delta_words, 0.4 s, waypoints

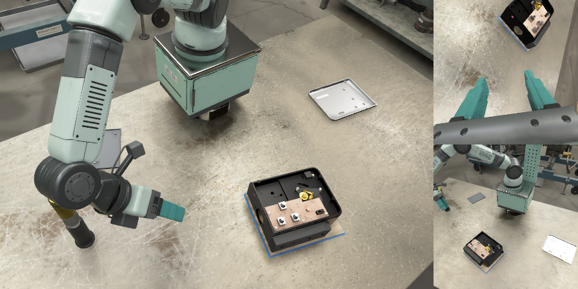R -57 611 285, 59 79 17, 79 -52 -33, 60. Camera 829, 6 80 60, 100 -8 0

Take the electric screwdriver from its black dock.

R left 91 up 26 away 2 tipnear 14 ccw 19 tipleft 10
